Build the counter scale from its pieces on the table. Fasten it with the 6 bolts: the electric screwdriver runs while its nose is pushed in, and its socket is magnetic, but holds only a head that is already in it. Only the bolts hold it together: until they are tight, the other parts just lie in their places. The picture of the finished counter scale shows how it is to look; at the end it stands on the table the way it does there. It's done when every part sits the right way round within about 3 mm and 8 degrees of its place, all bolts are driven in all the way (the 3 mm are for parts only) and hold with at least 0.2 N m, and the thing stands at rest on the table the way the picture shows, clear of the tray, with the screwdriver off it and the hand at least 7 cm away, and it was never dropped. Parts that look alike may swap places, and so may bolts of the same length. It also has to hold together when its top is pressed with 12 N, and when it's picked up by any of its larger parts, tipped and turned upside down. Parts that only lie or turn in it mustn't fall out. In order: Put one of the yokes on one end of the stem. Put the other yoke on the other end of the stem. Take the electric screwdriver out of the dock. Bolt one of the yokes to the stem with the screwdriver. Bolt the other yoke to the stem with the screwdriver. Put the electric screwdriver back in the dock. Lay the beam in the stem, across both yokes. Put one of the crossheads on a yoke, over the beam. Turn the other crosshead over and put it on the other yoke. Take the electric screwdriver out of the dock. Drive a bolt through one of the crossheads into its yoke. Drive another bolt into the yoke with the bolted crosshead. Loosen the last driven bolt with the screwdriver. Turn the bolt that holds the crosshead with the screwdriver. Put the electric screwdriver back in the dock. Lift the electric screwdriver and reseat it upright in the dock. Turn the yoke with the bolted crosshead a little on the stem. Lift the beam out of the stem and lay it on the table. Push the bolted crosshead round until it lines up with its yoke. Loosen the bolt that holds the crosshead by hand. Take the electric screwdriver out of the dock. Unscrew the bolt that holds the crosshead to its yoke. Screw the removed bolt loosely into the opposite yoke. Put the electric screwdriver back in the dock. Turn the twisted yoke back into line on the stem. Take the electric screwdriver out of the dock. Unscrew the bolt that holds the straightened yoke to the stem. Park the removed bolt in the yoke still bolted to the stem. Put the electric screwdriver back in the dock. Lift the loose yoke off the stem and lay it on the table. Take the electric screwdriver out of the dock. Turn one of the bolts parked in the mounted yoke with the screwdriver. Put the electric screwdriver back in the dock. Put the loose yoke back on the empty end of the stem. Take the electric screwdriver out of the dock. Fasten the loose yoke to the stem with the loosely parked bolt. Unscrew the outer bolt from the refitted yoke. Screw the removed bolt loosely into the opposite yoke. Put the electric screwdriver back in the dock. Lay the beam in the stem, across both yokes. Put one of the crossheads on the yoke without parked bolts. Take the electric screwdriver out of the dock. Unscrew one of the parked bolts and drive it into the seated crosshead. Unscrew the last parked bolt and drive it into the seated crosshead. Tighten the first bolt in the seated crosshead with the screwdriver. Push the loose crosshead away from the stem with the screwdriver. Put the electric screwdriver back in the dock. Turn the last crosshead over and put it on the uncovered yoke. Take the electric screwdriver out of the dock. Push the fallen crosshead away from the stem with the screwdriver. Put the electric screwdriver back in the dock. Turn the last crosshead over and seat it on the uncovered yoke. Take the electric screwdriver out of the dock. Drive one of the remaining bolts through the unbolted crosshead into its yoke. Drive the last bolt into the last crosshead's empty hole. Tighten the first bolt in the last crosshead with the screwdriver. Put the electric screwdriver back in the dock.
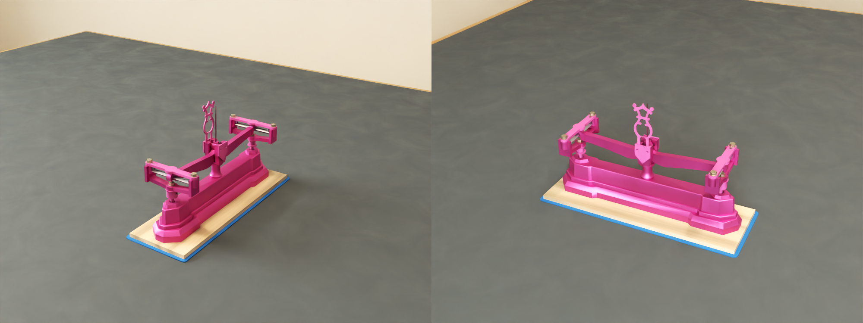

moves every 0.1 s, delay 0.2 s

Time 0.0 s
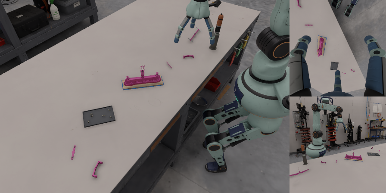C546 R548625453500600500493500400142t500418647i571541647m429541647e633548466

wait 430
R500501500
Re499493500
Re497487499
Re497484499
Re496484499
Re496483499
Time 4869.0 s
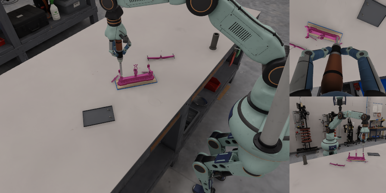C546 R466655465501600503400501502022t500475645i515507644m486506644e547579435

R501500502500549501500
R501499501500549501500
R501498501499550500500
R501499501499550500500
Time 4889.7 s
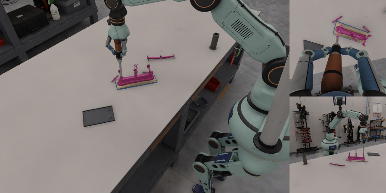C546 R468656465498600498600502506022t500475645i515507644m486506644e550576436

hold
hold
hold
hold
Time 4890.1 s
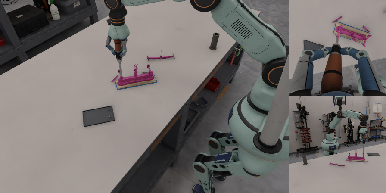C546 R468656465498600498600502506022t500475645i515507644m486506644e550576436

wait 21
R501499500500498500500
R501500500500491500500
R500500501500481500500
R499500502500469500500
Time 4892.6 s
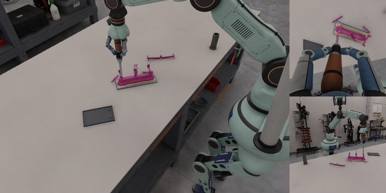C546 R468656465498600498599502512022t500475645i515507644m486506644e550576436

R499500502500460500500
R499500502500456500500
R499501502500456500500
R498500501500456500500
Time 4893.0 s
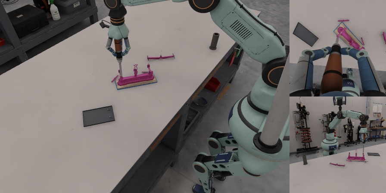C546 R468656466499600497583502556022t500475645i515507644m486506644e549577437

R498500501500456500500
R498499501500455500500i477481481
R498499500500456500500
R498499500500456500500
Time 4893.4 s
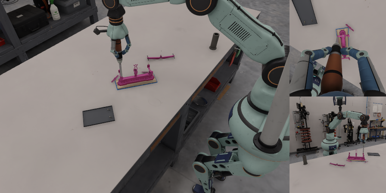C546 R467656466501600497521503598022t500475645i515507644m486506644e547580437

R498498499500455500500
R497498499500456500500
R498498498500456500500
R498498498500456500500
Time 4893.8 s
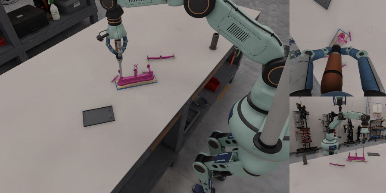C546 R466656466502600499455502589022t500475645i515507644m486506644e546582437

R498499498500456500500
R499499498500456500500
R499499497500455500500
R499499497500456499500
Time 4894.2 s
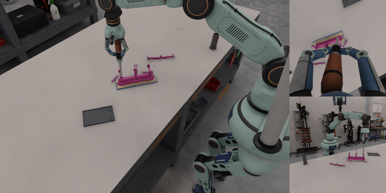C546 R465656465503600500409502541022t500475645i515507644m486506644e545582436

R500498497500456499500
R501499498500456500500
R501499498500455500500
R501499498500455500500
